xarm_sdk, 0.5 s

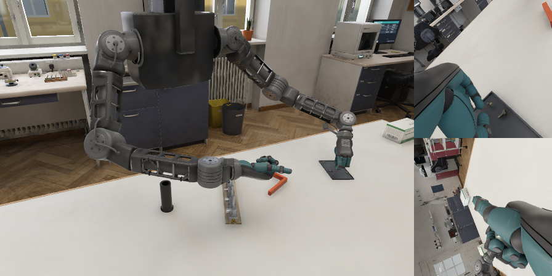R 529 78 271, -12 89 45, 60 43 -67, 0, tips 65 95 80, 22 33 66, 5 31 60, -11 31 64. L 499 536 26, 9 -11 -99, -66 74 -14, 0, tips 18 -35 106, 18 -58 108, 6 -43 74, -10 -40 66. Base. Camera 997 -493 685, -74 49 -46, 55 84 1
right.set_servo_cartesian([529.0, 77.8, 271.4, -56.5, -36.0, -13.3])
right.set_gripper_position(0)
right.move_thumb(64.9, 95.5, 79.6)
right.move_index(21.8, 33.1, 65.6)
right.move_middle(4.6, 30.8, 59.5)
right.move_ring(-11.0, 31.2, 63.8)
left.set_servo_cartesian([498.6, 535.6, 25.8, -172.0, -0.2, -138.6])
left.set_gripper_position(4)
left.move_thumb(17.5, -35.5, 106.2)
left.move_index(18.3, -58.3, 107.7)
left.move_middle(6.1, -43.5, 74.1)
left.move_ring(-9.8, -40.1, 66.0)
base.move(0.0, 0.0, 0.0)

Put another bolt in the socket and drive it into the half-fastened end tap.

right.set_servo_cartesian([634.6, 66.7, 220.4, -58.9, -18.1, -24.5])
right.move_thumb(63.1, 96.4, 79.7)
right.move_index(21.5, 36.0, 61.8)
right.move_middle(4.7, 34.6, 57.1)
right.move_ring(-11.3, 33.7, 58.7)
left.set_servo_cartesian([498.6, 537.2, 25.1, -172.0, -0.2, -138.6])
left.set_gripper_position(0)
left.move_thumb(17.6, -35.5, 106.2)
left.move_index(18.1, -57.9, 107.7)
left.move_middle(5.7, -43.5, 74.0)
left.move_ring(-9.8, -40.1, 65.6)
